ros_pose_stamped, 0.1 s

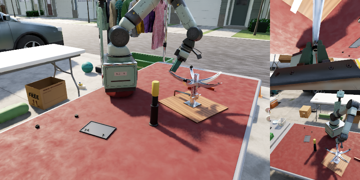R 302 -203 210, -40 13 -91, -30 -95 0, 18. Camera -134 -1239 548, 18 90 -40, 98 -19 1
pose: {position: {x: 0.3025, y: -0.2026, z: 0.2100}, orientation: {x: -0.965, y: 0.148, z: 0.214, w: 0.035}}
gripper: {position: 0.0177}

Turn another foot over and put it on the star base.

pose: {position: {x: 0.3035, y: -0.2027, z: 0.2063}, orientation: {x: -0.965, y: 0.148, z: 0.213, w: 0.034}}
gripper: {position: 0.0139}
